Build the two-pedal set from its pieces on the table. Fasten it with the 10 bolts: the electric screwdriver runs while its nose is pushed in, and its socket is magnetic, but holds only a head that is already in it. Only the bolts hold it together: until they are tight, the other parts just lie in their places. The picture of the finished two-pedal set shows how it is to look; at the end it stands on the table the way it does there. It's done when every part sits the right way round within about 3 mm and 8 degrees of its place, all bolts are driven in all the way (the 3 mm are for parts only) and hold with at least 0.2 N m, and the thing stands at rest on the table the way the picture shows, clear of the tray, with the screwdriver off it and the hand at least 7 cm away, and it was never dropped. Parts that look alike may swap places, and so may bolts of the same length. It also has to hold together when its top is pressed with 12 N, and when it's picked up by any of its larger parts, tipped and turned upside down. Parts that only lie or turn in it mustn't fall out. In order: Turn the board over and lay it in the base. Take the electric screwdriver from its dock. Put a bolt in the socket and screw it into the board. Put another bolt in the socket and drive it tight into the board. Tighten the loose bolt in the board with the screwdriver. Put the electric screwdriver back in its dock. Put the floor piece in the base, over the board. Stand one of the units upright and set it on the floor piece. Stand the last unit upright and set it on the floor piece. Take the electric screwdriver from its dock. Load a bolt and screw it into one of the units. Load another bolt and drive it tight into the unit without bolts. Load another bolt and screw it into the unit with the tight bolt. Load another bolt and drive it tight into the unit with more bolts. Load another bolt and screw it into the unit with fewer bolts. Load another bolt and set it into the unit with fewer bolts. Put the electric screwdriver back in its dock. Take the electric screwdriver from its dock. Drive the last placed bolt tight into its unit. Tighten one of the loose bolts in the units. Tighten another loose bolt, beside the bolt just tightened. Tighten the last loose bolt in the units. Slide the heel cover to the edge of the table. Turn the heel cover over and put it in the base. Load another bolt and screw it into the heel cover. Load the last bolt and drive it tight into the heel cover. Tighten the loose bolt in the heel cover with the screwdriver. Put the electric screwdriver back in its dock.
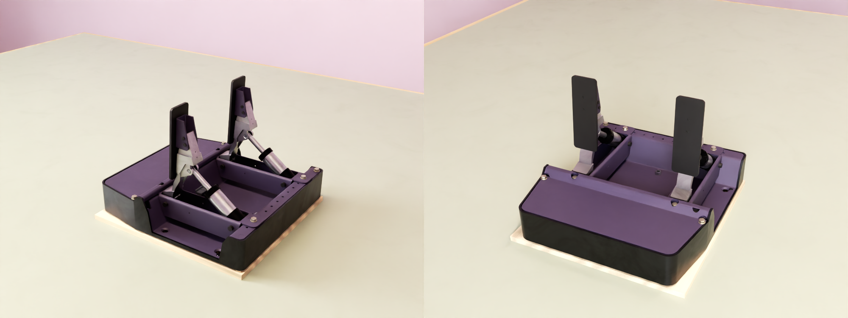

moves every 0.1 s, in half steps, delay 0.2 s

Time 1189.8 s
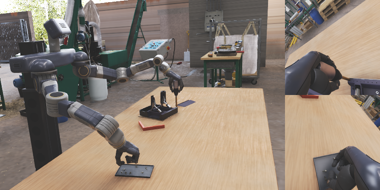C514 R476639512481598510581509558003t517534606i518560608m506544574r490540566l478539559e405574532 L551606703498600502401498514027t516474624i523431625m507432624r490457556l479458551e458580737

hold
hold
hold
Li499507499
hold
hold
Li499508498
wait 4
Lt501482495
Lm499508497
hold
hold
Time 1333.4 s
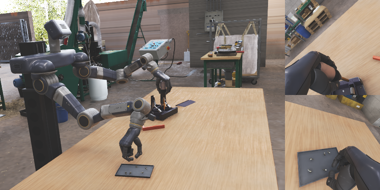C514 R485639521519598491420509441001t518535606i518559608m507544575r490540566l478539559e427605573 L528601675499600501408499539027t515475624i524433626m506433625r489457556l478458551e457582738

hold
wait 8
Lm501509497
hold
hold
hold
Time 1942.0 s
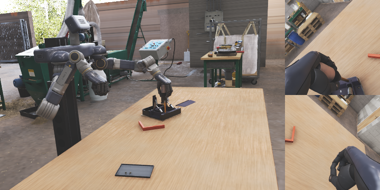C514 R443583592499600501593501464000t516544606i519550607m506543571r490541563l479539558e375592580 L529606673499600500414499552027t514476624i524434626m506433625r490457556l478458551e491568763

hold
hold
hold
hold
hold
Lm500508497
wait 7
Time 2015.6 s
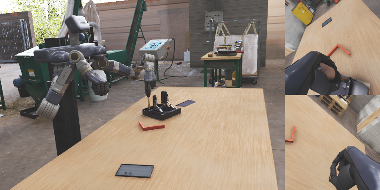C514 R443583592499600501593501464000t516544606i519550607m506543571r490541563l479539558e376592580 L504604692501600502502498600027t514476624i524434626m506434626r490457556l478458551e479584781

L497504501
hold
L497498501
hold
hold
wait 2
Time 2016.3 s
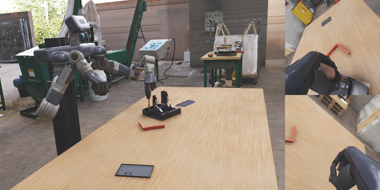C514 R443583592499600501593501464000t516544606i519550607m506543571r490541563l479539558e376592580 L504607691501600502502498600027t514476624i524434626m506434626r490457556l478458551e478586780

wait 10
Li497512496
hold
L499500502t503470490i497517494m500512495
L498502499t505463485i497521493m500516493
L498504499t505462484
L497506501t505461484i497522492m500518493
L499506502
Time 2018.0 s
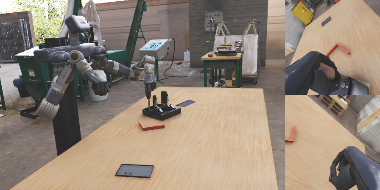C514 R443583592499600501593501464000t516544606i519550607m506543571r490541563l479539558e376592580 L504607691501600502502498600026t515476624i523434626m506434625r490457556l478458551e478586780

L500508500
L500506500
L499506502
L499508502
hold
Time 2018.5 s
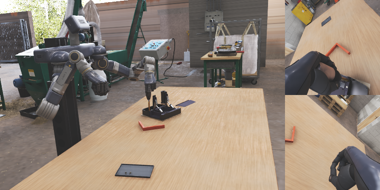C514 R443583592499600501593501464000t516544606i519550607m506543571r490541563l479539558e376592580 L504608691501600502502498600026t515476624i523434626m507434626r490457556l478458551e478586780

L497508501t501461484i498522492m499516493
L495510502499502502500t494461484m499513494
Lt490461484
L495510502m499514494
Lt497461484m499516493
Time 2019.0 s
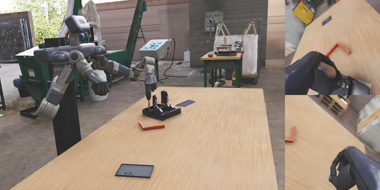C514 R443583592499600501593501464000t516544606i519550607m506543571r490541563l479539558e376592580 L505609691501600501501499600026t520476624i523434626m507435625r490457556l478458551e478587780

L497510501m499517493
Li497521492
hold
hold
Lt502461484i496520493
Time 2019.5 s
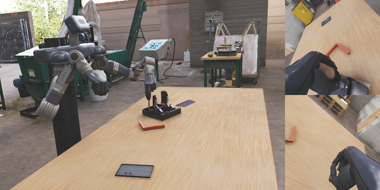C514 R443583592499600501593501464000t516544606i519550607m506543571r490541563l479539558e376592580 L504609691501600501502499600026t514476624i525435625m506434626r490456556l478458551e477587780

hold
hold
hold
hold
hold
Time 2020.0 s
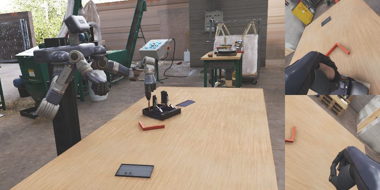C514 R443583592499600501593501464000t516544606i519550607m506543571r490541563l479539558e376592580 L504609691500600501502499600026t514476624i524435626m506434626r490456556l478458551e478587780

hold
Lt502463485i497519493m500516493
L499508502t501467488i497517494m500514494
L499504502t500470490i497515495m500512495
L499500504t500472491i497514495m500511496e501496504
L499498504t500479494i498511497m500508497
L499500502t500493499i500504499m500503499
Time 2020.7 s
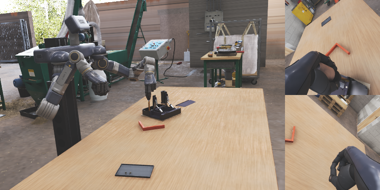C514 R443583592499600501593501464000t516544606i519550607m506543571r490541563l479539558e376592580 L504608691500600501502499600027t514476624i524435626m506434626r490456556l478458551e478587781

Lt500501500i501500500m500499500
L499502502501500498500t500502500i500498500m500498500
L499502502t500502500i500497500m500497500
Lt500503500i499496500m500496500
Lt500498500i499502500m500505500r500503510l501503509
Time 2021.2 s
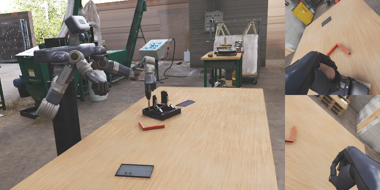C514 R443583592499600501593501464000t516544606i519550607m506543571r490541563l479539558e376592580 L504608691501600501502499600031t515479625i525433626m506432626r490456556l478458551e478586781

Li499502500
hold
L497500501t501494499i500503499m500502499l500500502
Lt501487497i499507498m500505497r500500499l500499499
Lt502479495i499510497m499509496r500500497l500500497
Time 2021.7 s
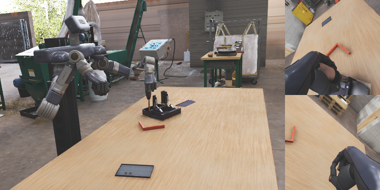C514 R443583592499600501593501464000t516544606i519550607m506543571r490541563l479539558e376592580 L505608691501600501502499600030t515479625i524433626m507434626r490460566l479461559e478586781

Lt502478495i498511497m499510496
Lm499510496r500500497l501500497
Lm500510496r500500497
Li499511497l501499498
Lr500500497l500500498
L499494502t501479494l500500498
L499484502r500499497l500500498
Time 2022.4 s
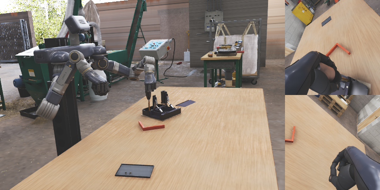C514 R443583592499600501593501464000t516544606i519550607m506543571r490541563l479539558e376592580 L504608691501600502502498600027t515477624i523434625m506435625r490460561l480461555e478586781

L497470501l500499498
L496460501r500499498
L496462501r500499498l500499499
L497470501l500499499
L500482500
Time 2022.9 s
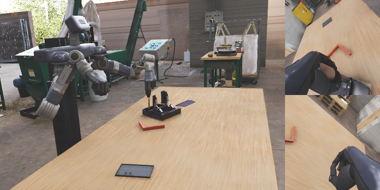C514 R443583592499600501593501464000t516544606i519550607m506543571r490541563l479539558e376592580 L504602691501600502502498600027t515477624i524434625m506434625r490459558l479460552e480582780

Lr500499499l500499499
hold
hold
hold
hold
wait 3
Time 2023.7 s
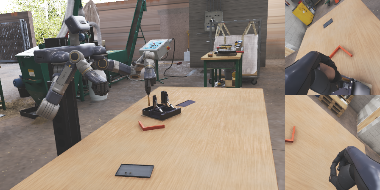C514 R443583592499600501593501464000t516544606i519550607m506543571r490541563l479539558e376592580 L504599691501600502502498600027t515477624i524434626m507434626r490457556l478458551e481581780

hold
hold
hold
hold
hold
hold
hold
hold
hold
hold
hold
hold
hold
hold
hold
hold
hold
hold
hold
hold
hold
hold
hold
Lt502479494
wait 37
Li498511497
hold
hold
hold
hold
Lm500509497
hold
hold
hold
hold
hold
hold
hold
hold
hold
hold
hold
hold
hold
hold
hold
hold
hold
hold
hold
Lm499510496
hold
hold
hold
hold
hold
hold
hold
hold
hold
hold
hold
hold
hold
hold
hold
hold
hold
hold
hold
hold
hold
hold
hold
hold
Lt501479494
hold
hold
hold
hold
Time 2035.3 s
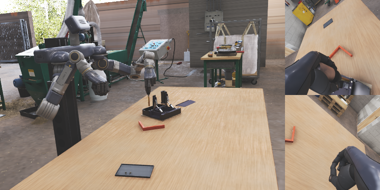C514 R443583592499600501593501464000t516544606i519550607m506543571r490541563l479539558e376592580 L504599691501600502502498600027t514477624i524434626m506434626r490457556l478458551e481581780

Lm500510496
hold
hold
hold
hold
hold
hold
hold
hold
hold
hold
hold
hold
Lt502479494
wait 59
Lt503479494
hold
hold
Lt502479494
hold
hold
hold
hold
hold
hold
hold
Lt501479494
hold
hold
hold
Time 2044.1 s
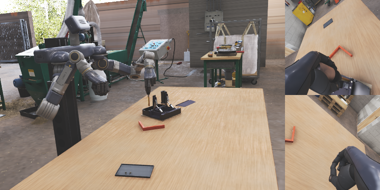C514 R443583592499600501593501464000t516544606i519550607m506543571r490541563l479539558e376592580 L504599691501600502502498600027t515477624i524434626m506434625r490457556l478458551e481581780

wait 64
Ri500499500
Rt502496506i498506508
Rt499479516i496526518m500500501r500500501
Rt500462518i495546517m500500502r500500502
Rt499455511i497544508m500500502l500500501
Rt500466503i500527500m500500502r500500502l500500502
Rt500480498i501512497
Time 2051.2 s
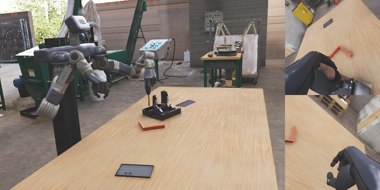C514 R443583592499600501593501464018t515525621i515575625m506543572r490541564l479539558e376592580 L504599691501600502502498600027t514477624i524434626m506434625r490457556l478458551e481581780

Rt500490498i501506498
hold
hold
hold
hold
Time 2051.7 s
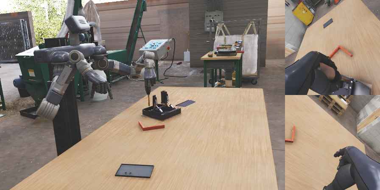C514 R443583592499600501593501464071t515488623i515605624m506543574r490541566l479539560e376592580 L504599691501600502502498600027t514477624i524434626m506434625r490457556l478458551e481581780

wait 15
Lt501479494
hold
hold
hold
hold
hold
R496500499500504500500t500502501i500498501 L497494501
R493504491499514496500e478496501 L497488501
R489510482500526494500t500505501i500495502e457492502 L499480502e506482500
R484512471499540491500e443488506 L497472501
R480514466499550489500t500506501i500496501e439484506 L498466499
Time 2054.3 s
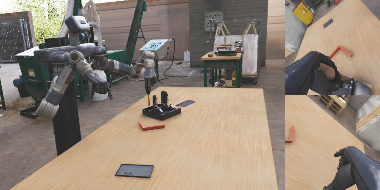C514 R443584591500600501591500459070t515489623i515605624m506543574r490541566l479539560e374592580 L504599691501600502502498600027t514477624i524434626m506434626r490457556l478458551e481581780

R478518465500554487500t500503501e440480507 L496462499500498500500
R481520464500554487500t500506502i500494502m500500499r500500499l500500499e446474504 L494464498500494500500
R482520460498556487500t500513502i500487502m500500497r500500497l500500497e465482505 L493472495500488500500
R480520459498560487500t500520502i500480503l501500497 L490482492500482500500
R480520459500560487500i500484502m500500497r500500497 L487490487500474500500
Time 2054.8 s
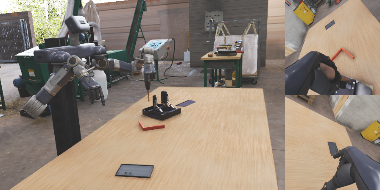C514 R439589582510599498564492424060t515496625i515599626m506543574r490541566l479539560e358587582 L504590691501600502500498600027t514477624i524434626m506434625r490457556l478458551e483575779

R482522460500558487500t500511500i500489500m500500497r500500497l501501497e509514505 L484494484500468500500
R482522460500558487500m500500497 L481498481500464500500
R481520464498556489500m500500497r500500497 L479498480498460499500
R483522464498556489500t499494497i499507497m500500505r500500502l500499502e522512497 L481498481498458499500
R483522463500556487500t499485497i499515497e510480484 L481496481498458499500
